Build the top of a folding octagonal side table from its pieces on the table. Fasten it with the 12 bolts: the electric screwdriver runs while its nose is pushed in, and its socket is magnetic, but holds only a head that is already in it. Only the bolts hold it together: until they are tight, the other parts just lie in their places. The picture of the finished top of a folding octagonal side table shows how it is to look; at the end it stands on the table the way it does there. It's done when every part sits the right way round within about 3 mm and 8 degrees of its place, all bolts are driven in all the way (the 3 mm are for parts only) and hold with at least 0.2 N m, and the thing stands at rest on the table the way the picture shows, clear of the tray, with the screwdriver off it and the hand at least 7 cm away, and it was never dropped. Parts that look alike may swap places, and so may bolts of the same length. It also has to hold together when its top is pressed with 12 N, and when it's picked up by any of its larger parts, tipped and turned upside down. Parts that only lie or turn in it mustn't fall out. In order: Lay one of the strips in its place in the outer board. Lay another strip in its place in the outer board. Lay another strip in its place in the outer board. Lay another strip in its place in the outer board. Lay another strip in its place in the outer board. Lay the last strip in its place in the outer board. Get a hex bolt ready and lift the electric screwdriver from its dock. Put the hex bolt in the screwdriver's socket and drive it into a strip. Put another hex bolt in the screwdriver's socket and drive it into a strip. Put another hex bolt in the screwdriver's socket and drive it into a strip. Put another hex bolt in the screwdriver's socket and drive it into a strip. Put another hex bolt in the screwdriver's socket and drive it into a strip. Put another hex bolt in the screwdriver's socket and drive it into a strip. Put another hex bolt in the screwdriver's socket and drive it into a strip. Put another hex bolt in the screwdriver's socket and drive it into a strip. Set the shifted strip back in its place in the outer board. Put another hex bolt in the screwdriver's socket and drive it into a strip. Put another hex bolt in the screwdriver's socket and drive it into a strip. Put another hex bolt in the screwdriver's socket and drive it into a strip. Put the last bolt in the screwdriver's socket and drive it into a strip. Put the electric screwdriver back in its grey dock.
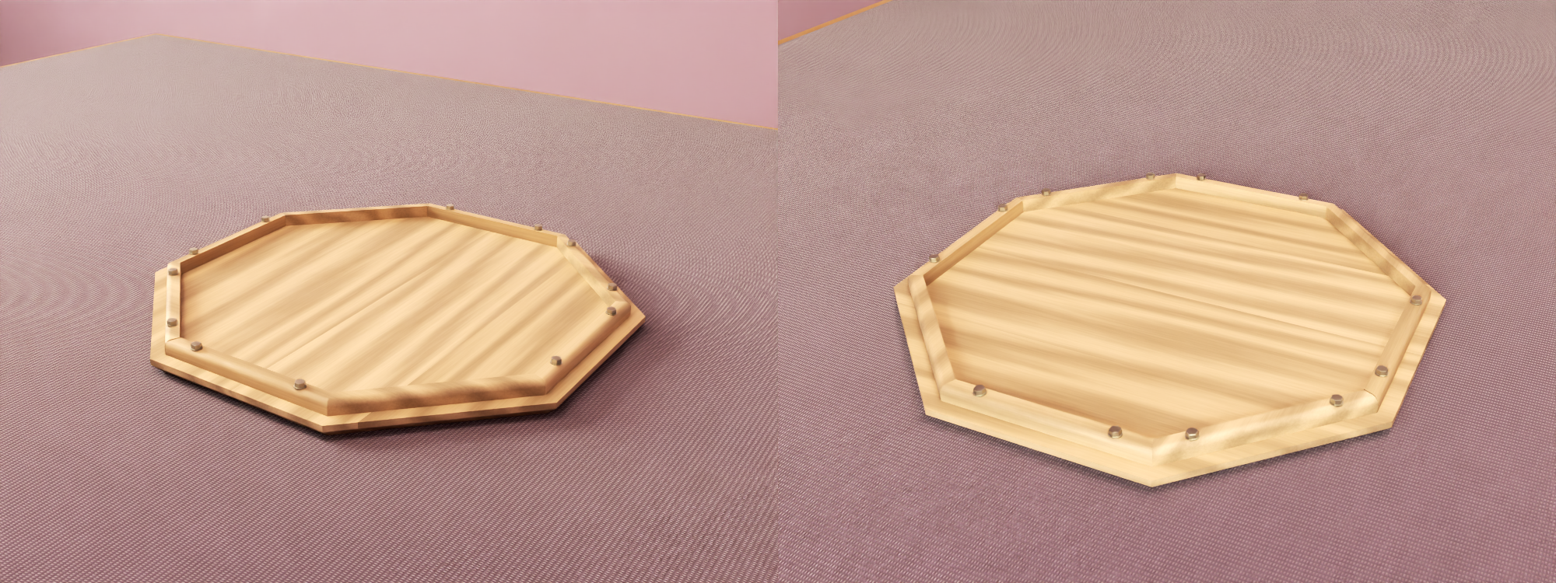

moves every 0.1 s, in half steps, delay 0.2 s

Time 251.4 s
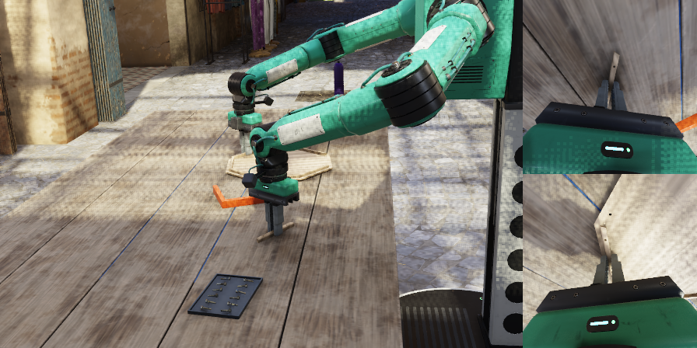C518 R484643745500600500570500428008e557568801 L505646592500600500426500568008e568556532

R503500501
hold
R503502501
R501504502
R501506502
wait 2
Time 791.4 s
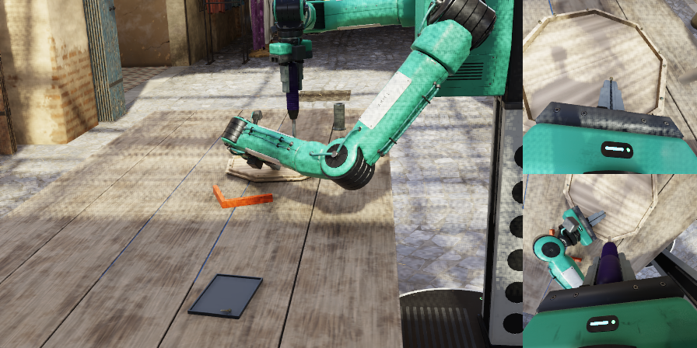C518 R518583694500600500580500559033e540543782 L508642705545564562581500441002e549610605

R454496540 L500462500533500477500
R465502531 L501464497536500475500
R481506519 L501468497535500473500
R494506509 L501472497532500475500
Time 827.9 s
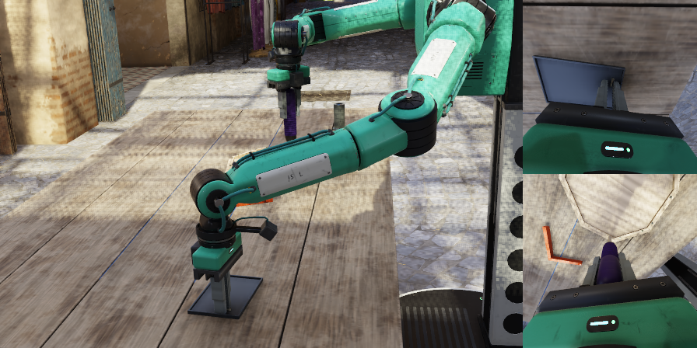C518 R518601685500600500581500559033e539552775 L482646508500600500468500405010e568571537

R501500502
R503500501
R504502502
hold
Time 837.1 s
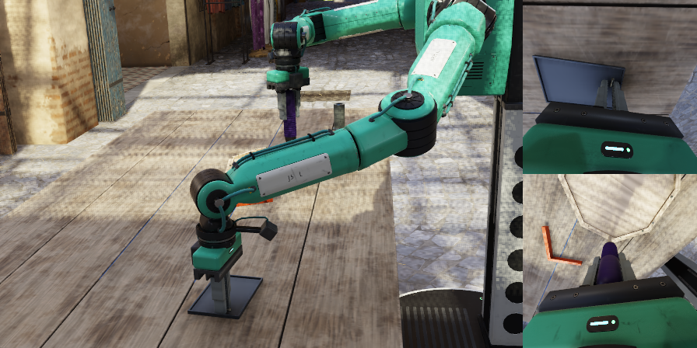C518 R518602685500600500581500559033e539552776 L482646508500600500469500405001e568571537

R502504503
R505506504
R505508504 L502492503
L504480502
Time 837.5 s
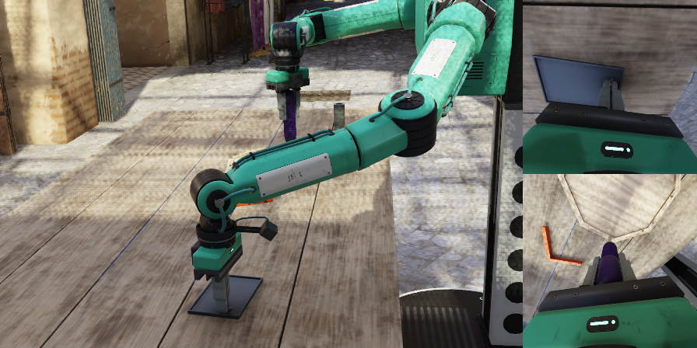C518 R518602685500600500581500559033e539552776 L482646508500600500469500405002e568571537

R502506503502500499500 L506468513
R503506505 L509462534503496498500e512482485
L513464563506490494500
L516470587508486490500
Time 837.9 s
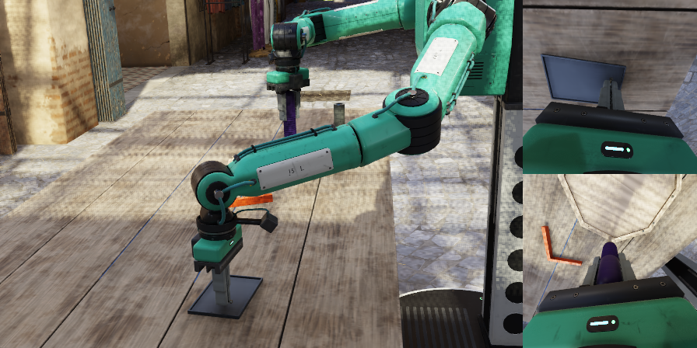C518 R518602685500600500581500559033e539552776 L482641510500600500470501405002e570569536

R502506503 L518478602509484488500
L520486608510484489500
L520490612510484489500
R502506503 L521492614509484488500
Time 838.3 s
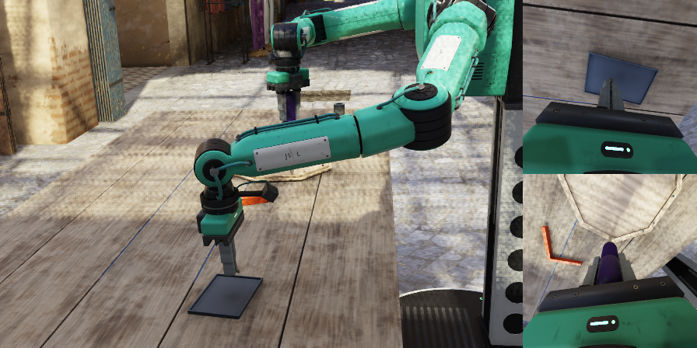C518 R518602685500600499581500559033e539553776 L486636532508599507481508402002e574567533

L520492615509484488500
R502508503 L519494613508482486500
R504506502 L518496612508482486500
R504506502 L516498613506484487500e477526524
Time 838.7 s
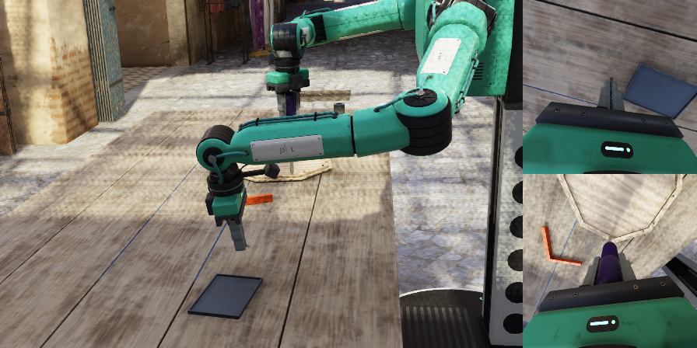C518 R518603685500600499581500559033e539553776 L489635556515598514495515401002e573571535

L515498611506484487500
L515496611506484487500
L518494609506484487500
R504508502 L520494608506484487500
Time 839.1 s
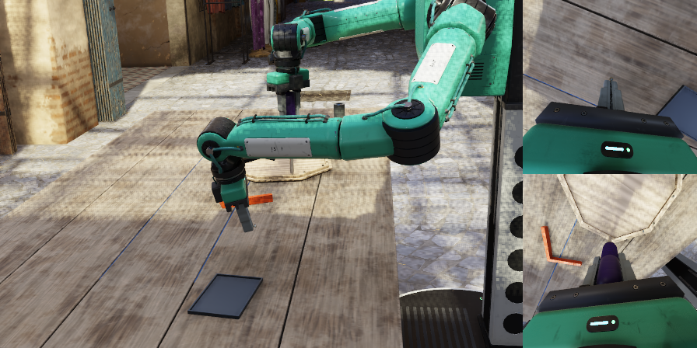C518 R518603685500600500581500559033e539553776 L492635580523595520509519402002e568577540

L518496609506486487500
R502508503 L514498609505486485500
L513498612505484485500
R503506505 L512494610505484485500
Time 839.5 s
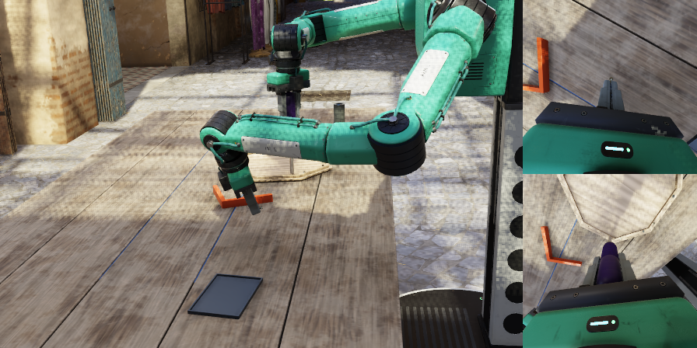C518 R518603685500600500581500559033e539553776 L495634600529592526520521404002e565582545

L513492612505486485500e464528553
R504506502 L516494613504486483500
L519496613504486483500
L519498611504486483500
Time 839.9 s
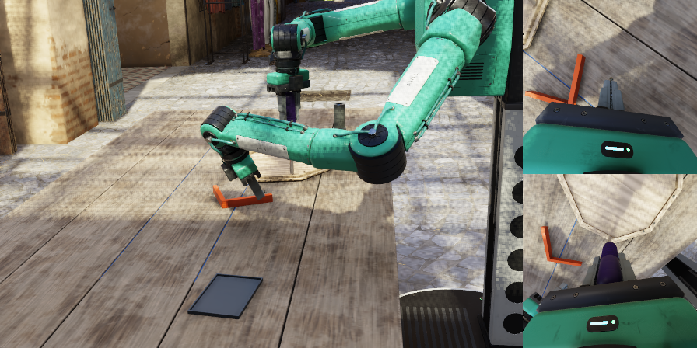C518 R518603685500600500581500559033e539553776 L498633628537587533535520409002e556591559

R502506503 L519498606502486485500
L518494602502486485500
R502508503 L518492602502486485500
L515494604502486485500
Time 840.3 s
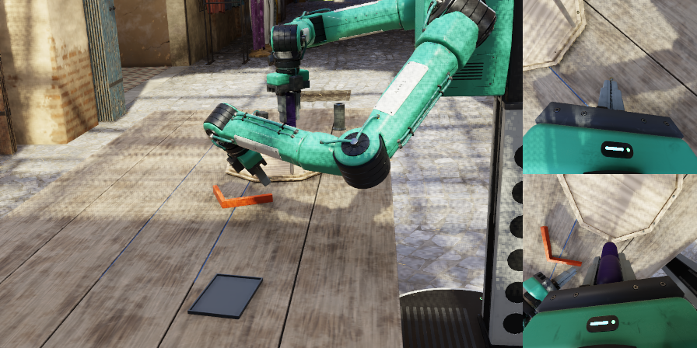C518 R518603685500600500581500559033e539553775 L502633651544581539547517413002e551598572

L514496606502486485500
R504508502 L515496611501488483500
L516500613501488483500
L513504612501488483500
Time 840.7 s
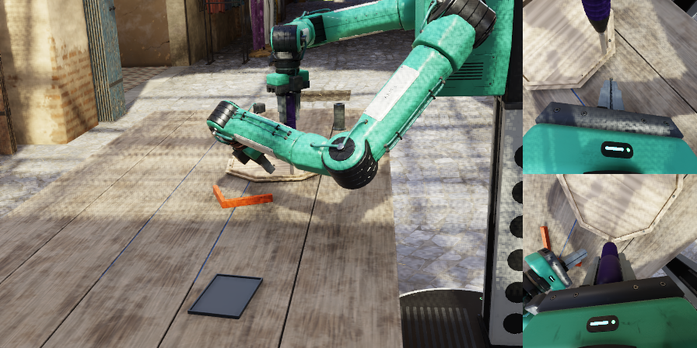C518 R518604685500600500581500559033e539553775 L504632674550574545557511418002e546603588

L511508604501488483500
L511512597500488486500
L510516581500490488500
L511522559501494490500
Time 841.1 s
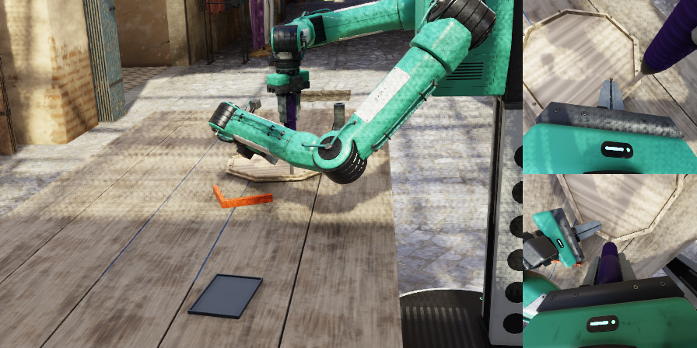C518 R518604685500600500581500559033e539553775 L507634697555567549565503424002e544606605

L509524534501496494500
L506524513
R503506501 L503520501
L502514499500500500500
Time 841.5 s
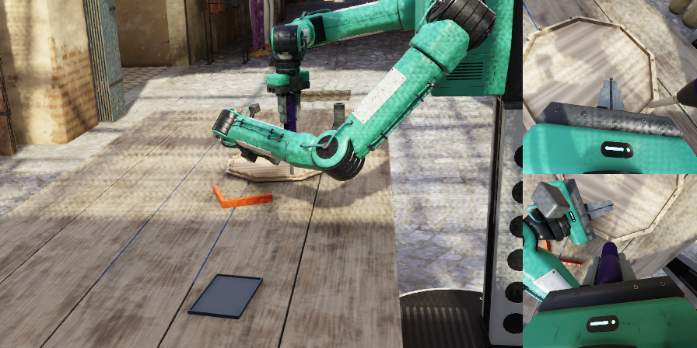C518 R518604685500600500581500559033e539553775 L508640705557564551567500426002e544607613

R504506502 L502508499
R505506504 L502506499
R503506505 L502506499
R502508503 L502506499
